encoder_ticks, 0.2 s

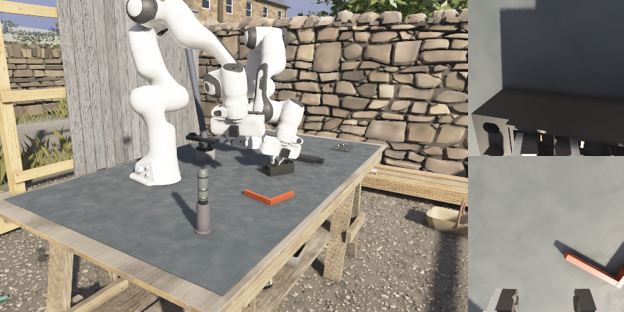R joints -7 -24 16 166 32 44 -121, 378 -288 192, -6 25 -97, 97 26 1, 40. L joints 42 25 3 132 30 30 -11, 397 -5 46, -24 -14 -96, 46 86 -24, 11. Camera 1057 -1378 490, -52 81 -27, 84 54 2
1971,1772,2235,3932,2410,2551,671,40,2530,2335,2081,3554,2388,2386,1920,11

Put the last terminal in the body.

1971,1772,2235,3932,2410,2551,671,40,2532,2331,2081,3555,2387,2389,1922,15
